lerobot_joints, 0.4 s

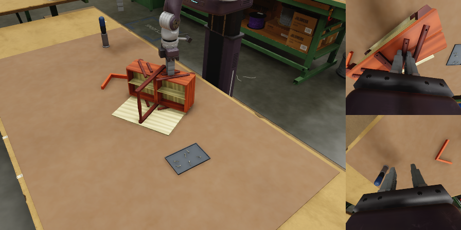R joints 22 22 23 115 0 20 1, 362 -307 293, 0 0 -100, 38 93 0, 40. L joints 10 35 44 82 0 19 -28, 430 252 182, 0 0 -100, 32 95 0, 12. Torso joints 862. Base. Camera 1035 1095 802, -45 -62 -64, -80 59 0
{"right_j1.pos": 21.7, "right_j2.pos": 22.3, "right_j3.pos": 22.6, "right_j4.pos": 115.3, "right_j5.pos": -0.3, "right_j6.pos": 19.5, "right_j7.pos": 0.6, "right_grip.pos": 43, "left_j1.pos": 9.7, "left_j2.pos": 34.9, "left_j3.pos": 44.2, "left_j4.pos": 82.2, "left_j5.pos": -0.3, "left_j6.pos": 18.5, "left_j7.pos": -28.0, "left_grip.pos": 13, "t1.pos": 861.8, "forward.pos": 0.0, "left.pos": 0.0, "turn_left.pos": 0.0}

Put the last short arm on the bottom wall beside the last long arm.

{"right_j1.pos": 21.7, "right_j2.pos": 22.3, "right_j3.pos": 22.6, "right_j4.pos": 115.3, "right_j5.pos": -0.3, "right_j6.pos": 19.5, "right_j7.pos": 0.7, "right_grip.pos": 43, "left_j1.pos": 9.7, "left_j2.pos": 34.8, "left_j3.pos": 44.1, "left_j4.pos": 82.3, "left_j5.pos": -0.3, "left_j6.pos": 18.6, "left_j7.pos": -28.0, "left_grip.pos": 29, "t1.pos": 861.9, "forward.pos": -0.1, "left.pos": 0.0, "turn_left.pos": 0.0}
